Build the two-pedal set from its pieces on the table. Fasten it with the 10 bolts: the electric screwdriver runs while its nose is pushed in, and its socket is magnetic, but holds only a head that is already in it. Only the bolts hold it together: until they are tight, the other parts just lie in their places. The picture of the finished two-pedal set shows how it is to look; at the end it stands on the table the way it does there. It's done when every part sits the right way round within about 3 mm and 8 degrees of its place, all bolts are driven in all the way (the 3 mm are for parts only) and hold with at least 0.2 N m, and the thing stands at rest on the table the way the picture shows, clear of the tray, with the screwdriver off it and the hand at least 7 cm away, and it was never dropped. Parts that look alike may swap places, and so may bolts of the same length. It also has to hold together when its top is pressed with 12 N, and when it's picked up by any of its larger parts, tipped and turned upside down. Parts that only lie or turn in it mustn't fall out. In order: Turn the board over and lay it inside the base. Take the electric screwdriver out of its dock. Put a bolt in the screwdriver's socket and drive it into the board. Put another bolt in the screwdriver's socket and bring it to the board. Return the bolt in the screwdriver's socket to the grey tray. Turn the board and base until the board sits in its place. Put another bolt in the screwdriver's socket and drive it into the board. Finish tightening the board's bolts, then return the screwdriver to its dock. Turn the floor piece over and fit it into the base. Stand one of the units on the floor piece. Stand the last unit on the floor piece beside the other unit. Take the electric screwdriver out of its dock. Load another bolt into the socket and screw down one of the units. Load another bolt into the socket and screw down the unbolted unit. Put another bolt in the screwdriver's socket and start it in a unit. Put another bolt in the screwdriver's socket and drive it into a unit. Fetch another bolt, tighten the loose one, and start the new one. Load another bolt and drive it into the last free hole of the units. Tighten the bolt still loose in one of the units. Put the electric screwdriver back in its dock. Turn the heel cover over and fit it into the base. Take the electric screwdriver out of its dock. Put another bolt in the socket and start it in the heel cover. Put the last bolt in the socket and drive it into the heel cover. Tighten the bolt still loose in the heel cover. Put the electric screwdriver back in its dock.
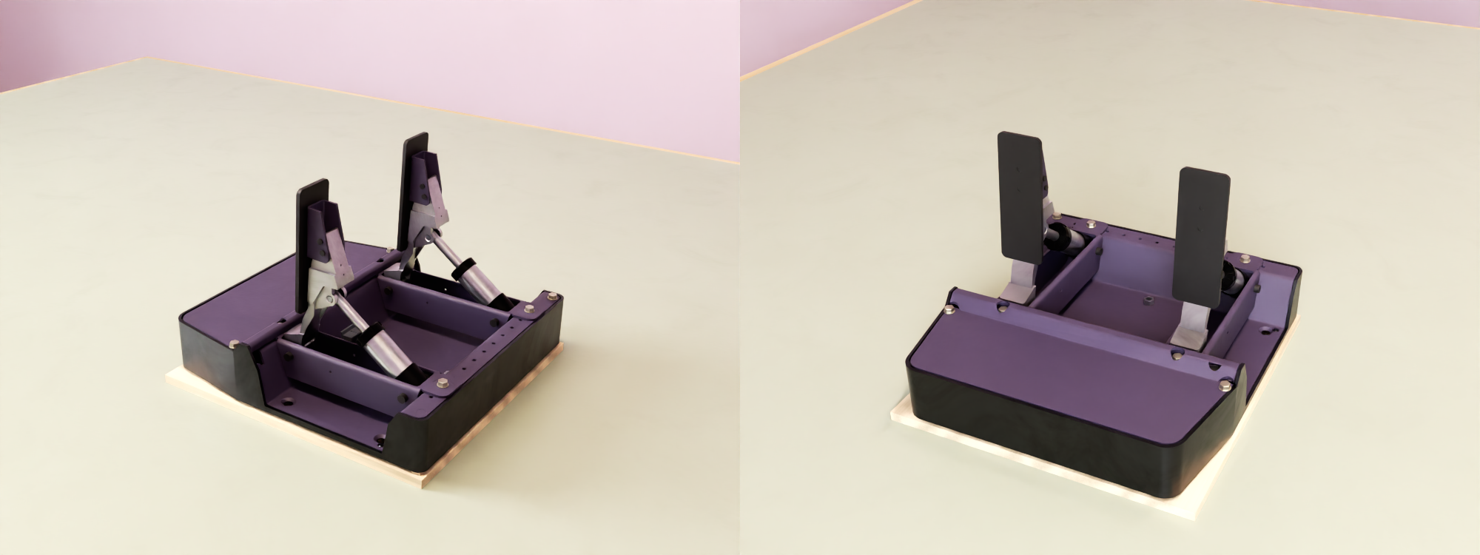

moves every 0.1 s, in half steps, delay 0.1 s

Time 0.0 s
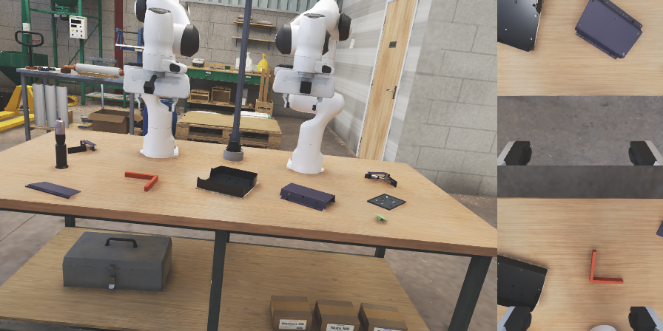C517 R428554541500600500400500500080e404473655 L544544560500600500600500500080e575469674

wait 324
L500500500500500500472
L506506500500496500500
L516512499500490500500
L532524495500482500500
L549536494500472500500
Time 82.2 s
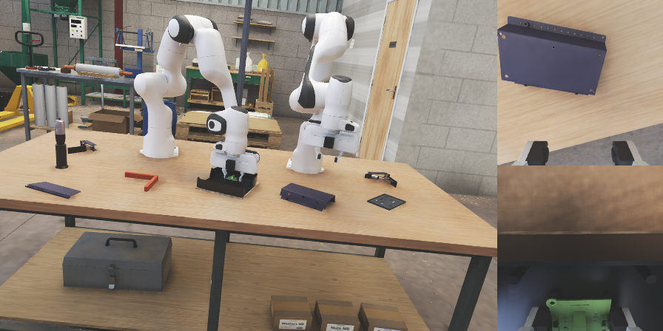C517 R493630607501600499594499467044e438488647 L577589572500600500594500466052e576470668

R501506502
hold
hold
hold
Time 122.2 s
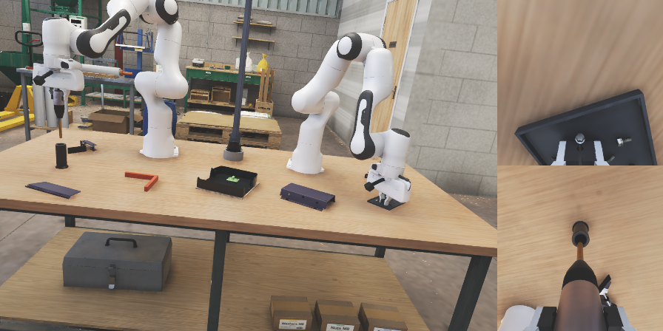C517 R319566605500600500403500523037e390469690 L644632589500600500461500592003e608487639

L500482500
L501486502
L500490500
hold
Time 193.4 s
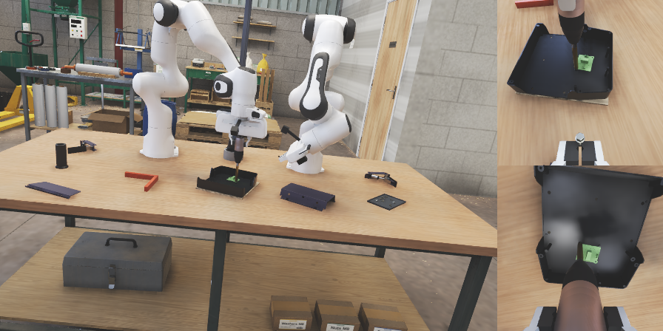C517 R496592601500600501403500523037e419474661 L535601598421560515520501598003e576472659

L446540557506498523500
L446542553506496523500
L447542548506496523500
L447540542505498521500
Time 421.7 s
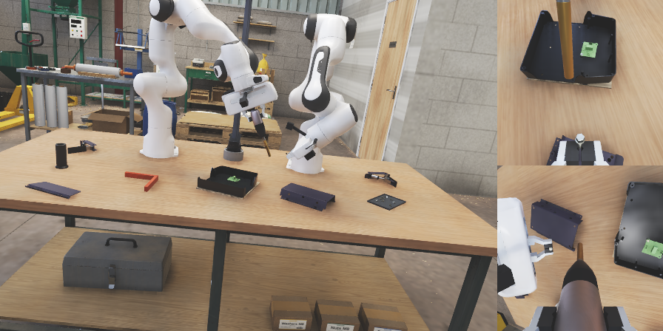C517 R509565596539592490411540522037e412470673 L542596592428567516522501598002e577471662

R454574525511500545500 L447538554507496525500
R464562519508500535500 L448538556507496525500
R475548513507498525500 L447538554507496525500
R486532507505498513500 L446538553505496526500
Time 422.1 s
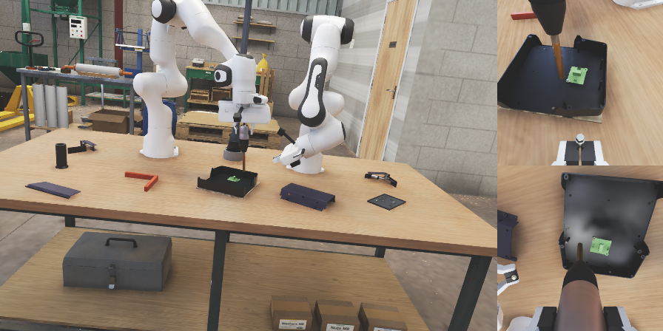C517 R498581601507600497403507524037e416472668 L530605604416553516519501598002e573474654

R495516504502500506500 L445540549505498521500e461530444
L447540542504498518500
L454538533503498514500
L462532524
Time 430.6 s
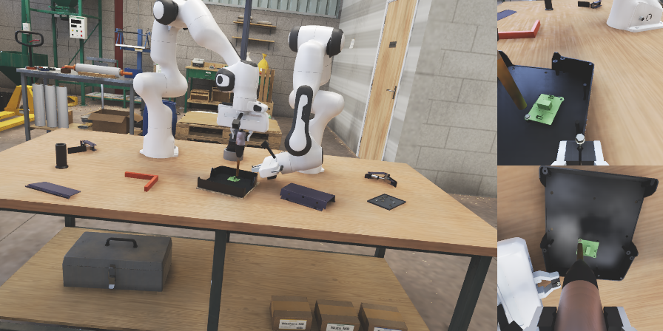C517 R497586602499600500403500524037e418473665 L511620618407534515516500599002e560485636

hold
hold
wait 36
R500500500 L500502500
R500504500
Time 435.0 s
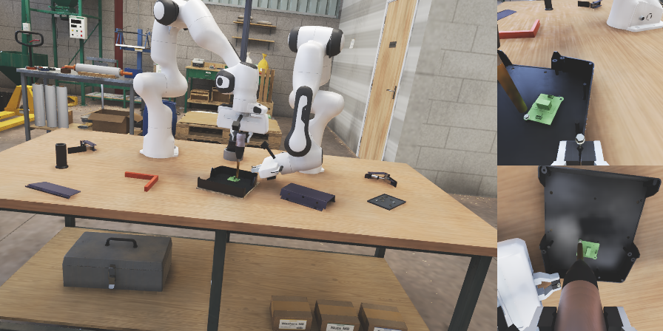C517 R497587602499600500403500524037e419473664 L511620618407534515516500599002e560486635

R500510500
R500506500 L500506500
R498504501
R500502500 L500508500
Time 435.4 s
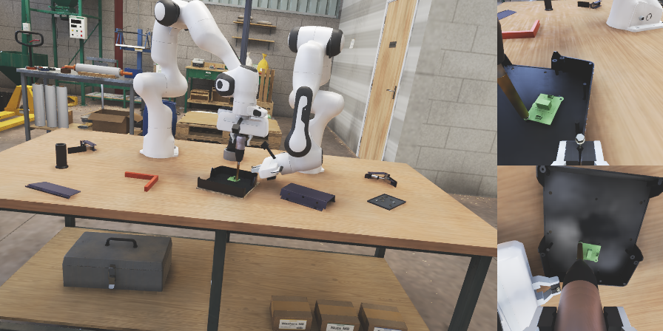C517 R497590602500600500403500524037e420474663 L511621618407534515517500599002e560486635

R500502500
hold
R498500501
R498500501
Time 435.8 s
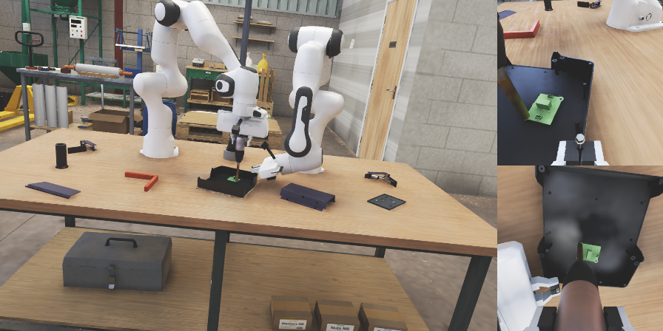C517 R497591602499600500403500524037e420474663 L511621618407534516517500599002e560486635

R500502500
hold
hold
hold
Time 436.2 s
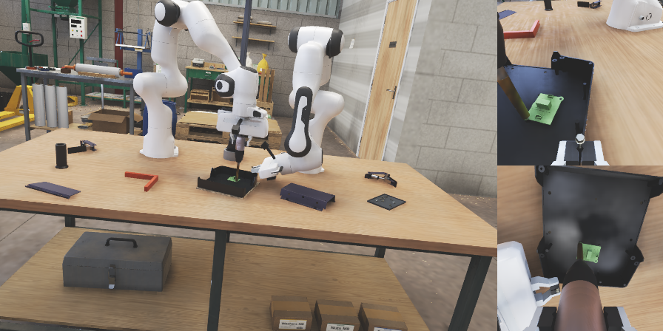C517 R497591602499600500403500524037e420474663 L511621618407534516517500599002e560486635

R498504501
hold
hold
hold
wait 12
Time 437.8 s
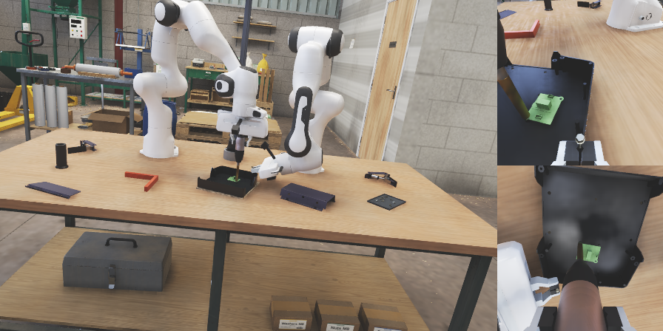C517 R496591602499600500403500524037e420474663 L511621618407534516517500599002e560486635

hold
hold
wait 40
R500502500500494500500
R500502500500484500500
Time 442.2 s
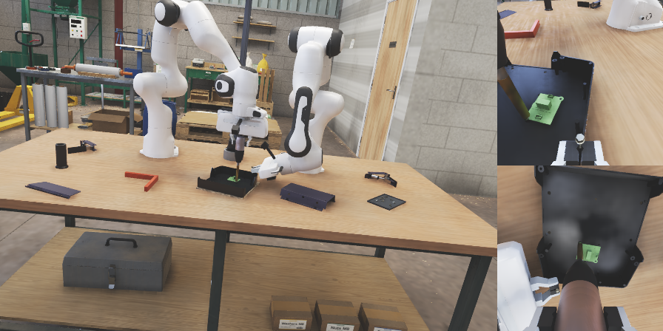C517 R496591602499600500403500523037e420474663 L511621618407534516517500599002e560486635

R500502500500468500500
R500502500500452500500
R500504500500434500500
R500504500500420500500
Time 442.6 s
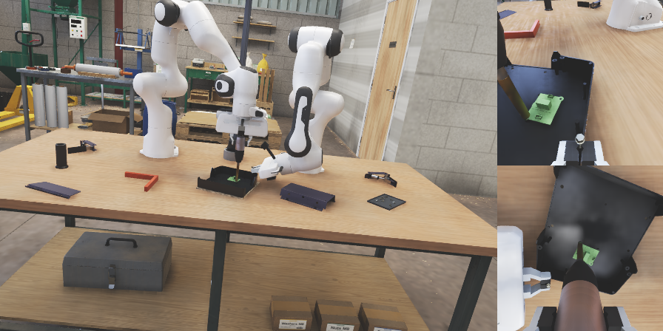C517 R497591602500600500400500494037e420474662 L511621618407534516517500599002e560486635

R500502500500408500500
R502500499500402500500
R501500502500400500500
R500500500500400500500
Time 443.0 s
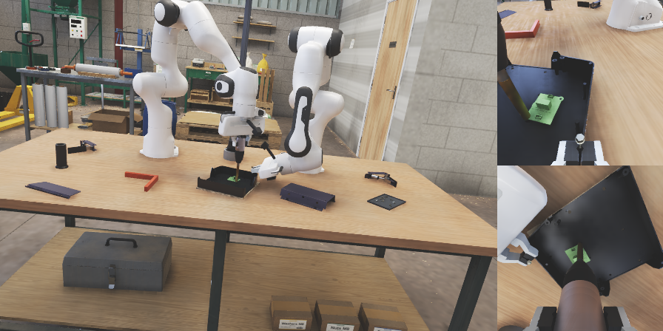C517 R497592602500600500428500431037e420474662 L511621618407534516517500599002e560486635

R501500502500400500500
R500500500500400500500
R501500502500400500500
R500500500500400500500
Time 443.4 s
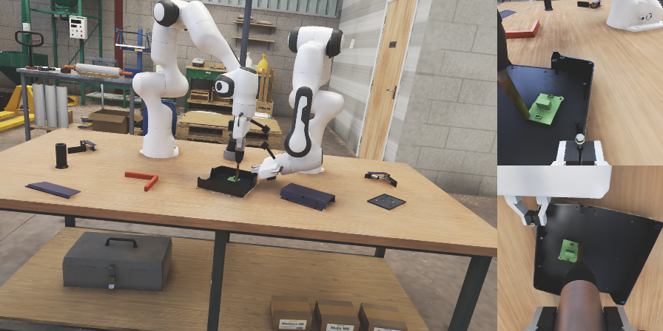C517 R497592602500600500496500400037e419474662 L511621618407534516517500599002e560486635

R500500500500406500500
R500500500500414500500
R500500500500432500500
R500500500500454500500
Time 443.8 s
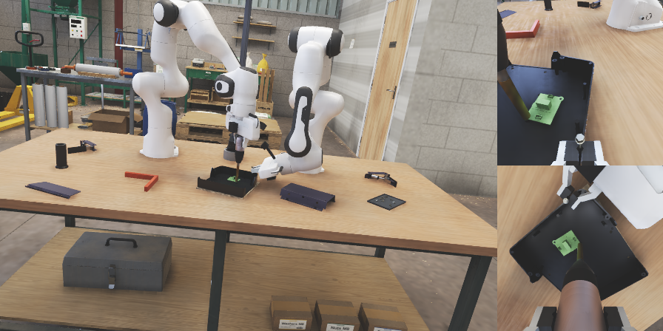C517 R497592602500600500560501420037e419474661 L511621618407534516517500599002e560486635

R500500500499474498500
hold
hold
hold
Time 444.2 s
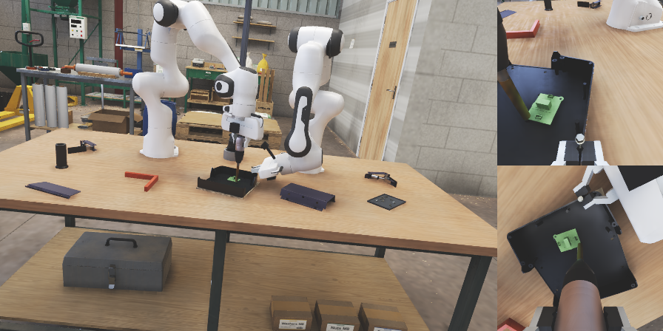C517 R497592602500600500572500431037e419474661 L511621618407534516517500599002e560486635

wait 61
R502496499
R501494497
R499490498
R500484500
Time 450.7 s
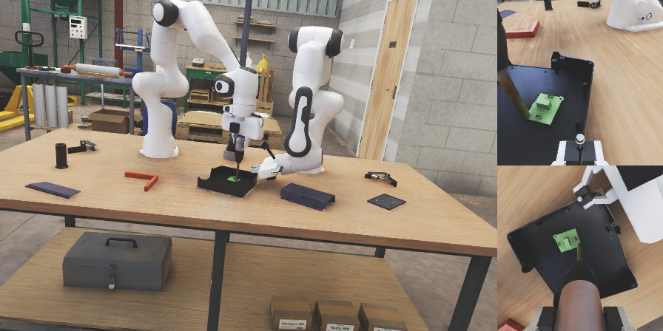C517 R497591602500600501572500431037e419474661 L511621618407534516517500599002e560486635

R500482500
R500486500
R500488500
R500488500
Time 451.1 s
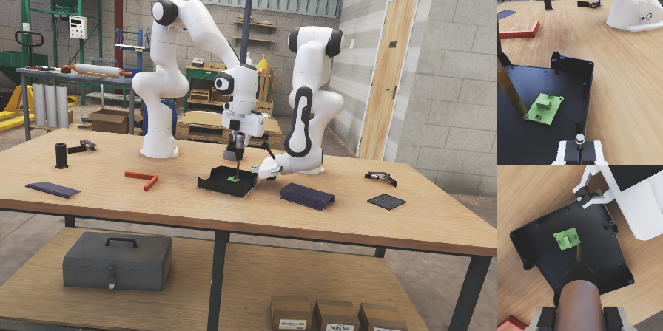C517 R497588602501600500572500431037e418473663 L511621618407534516517500599002e560486635

hold
hold
hold
R500498500
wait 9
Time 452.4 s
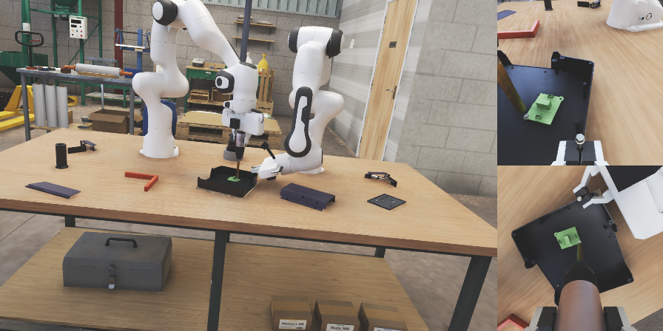C517 R497587602501600500572500431037e417473664 L511621618407534516517500599002e560486635

hold
hold
hold
hold
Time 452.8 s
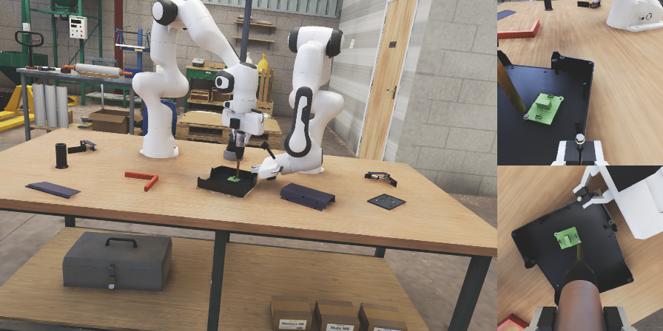C517 R497587602501600500572500431037e417473663 L511621618407534516517500599002e560486635

hold
hold
hold
hold
hold
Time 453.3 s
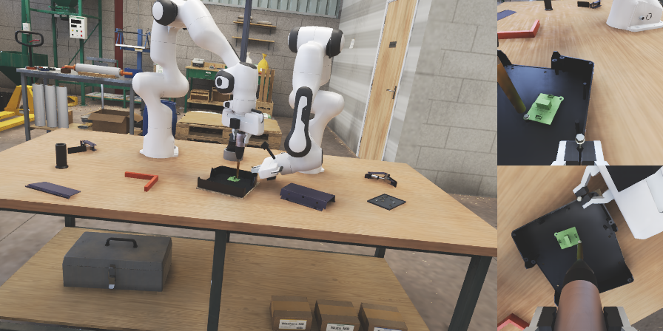C517 R497587602501600500572500431037e417473663 L511621618407534516517500599002e560486635

hold
hold
hold
hold
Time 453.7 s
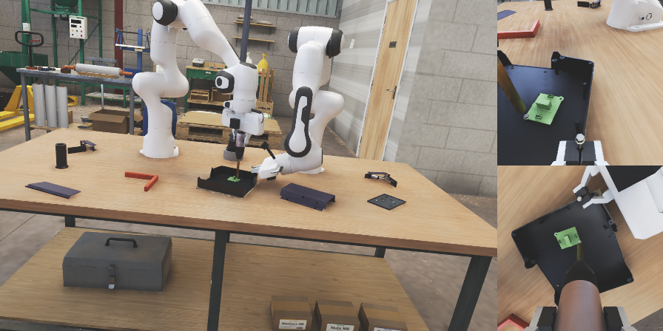C517 R497587602501600500572500431037e417473663 L511621618407534516517500599002e560486635

hold
hold
hold
hold
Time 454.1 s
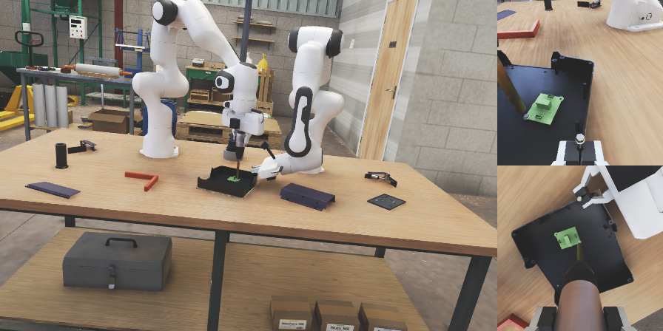C517 R497587602501600500572500431037e417473663 L511621618407534516517500599002e560486635

hold
hold
hold
hold
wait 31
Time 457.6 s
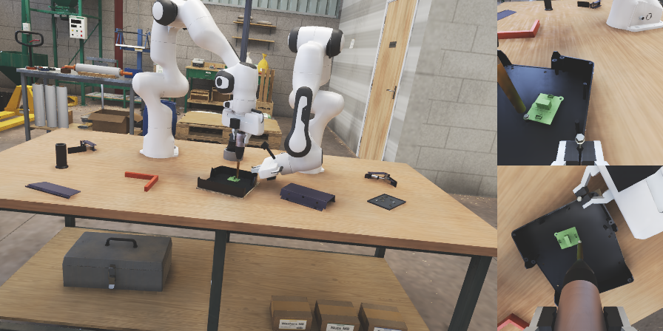C517 R497587602501600500572500431037e417473663 L511621618407534516517500599002e560486635

hold
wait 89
R500500500
R500504500
R500508500
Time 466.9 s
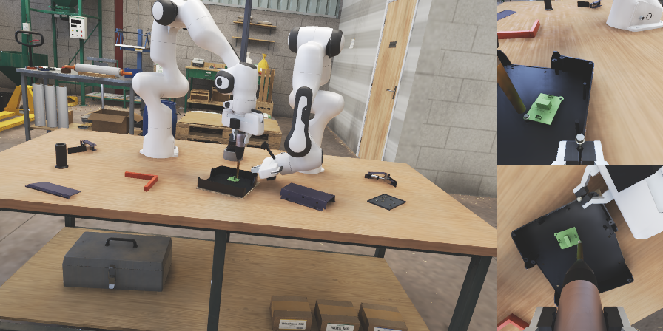C517 R497588602501600500572500431037e418473663 L511621618407534516517500599002e560486635

R501508502
R501508502
R500508500
R499506498
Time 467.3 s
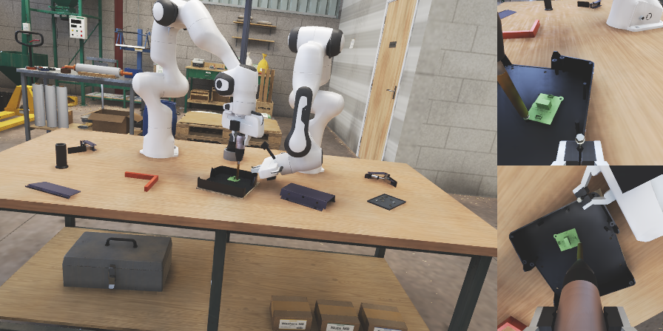C517 R497590603501600500572500431037e418474662 L511621618407534516517500599002e560486635

R499504498
hold
R500500500
R500500500
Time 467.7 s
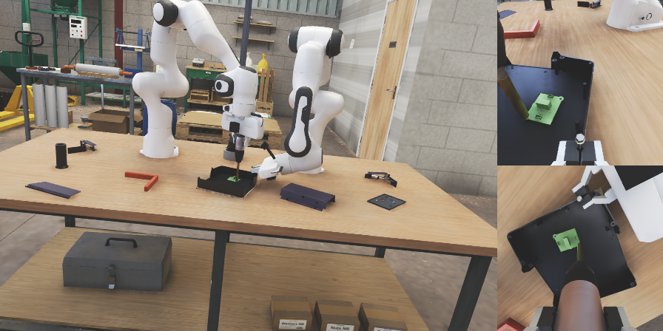C517 R497591602500600500572500431037e419474661 L511621618407534516517500599002e560486635

R500502500
hold
R500504500
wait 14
R498504501500504500500
R498504501500510500500
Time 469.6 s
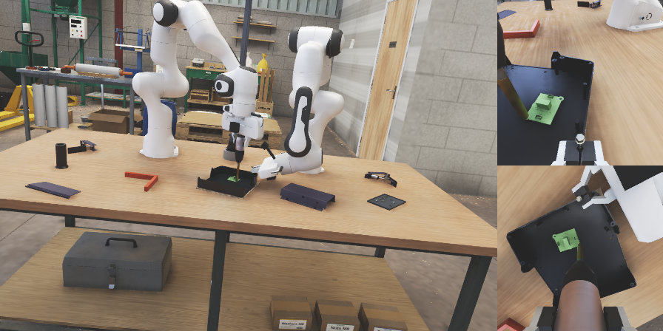C517 R497591602501600500572500431037e419474661 L511621618407534516517500599002e560486635

R500504500501522502500
R501504502501534502500
R501504502500546500500
R499502503500554500500
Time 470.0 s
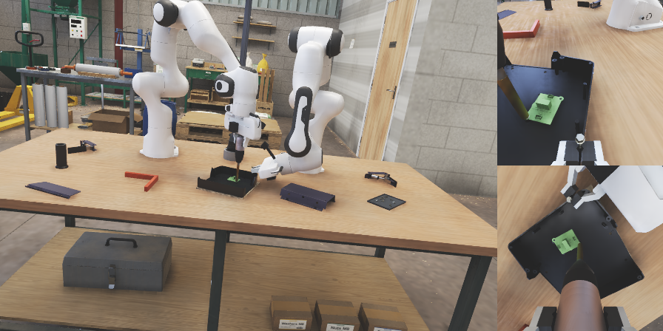C517 R497591602500600500557500418037e419474661 L511621618407534516517500599002e560486635

R500502500500560500500
R500504500500560500500
R500504500500560500500
R498504501500560500500
